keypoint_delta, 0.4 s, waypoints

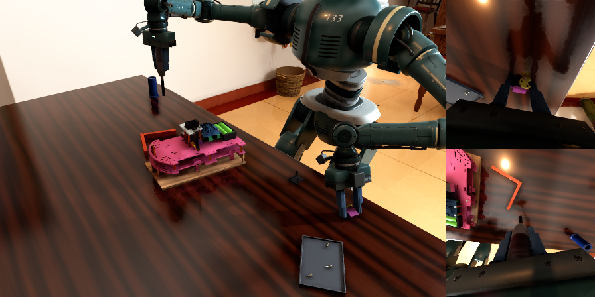R -220 384 1219, 0 100 -1, -85 0 53, 31. L 339 619 715, 13 93 -35, 94 0 35, 37. Base. Camera 634, 0 51 86, 100 0 0

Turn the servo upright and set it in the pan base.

R500499500474500516527500483 L502495500490500497509500504 B500500500
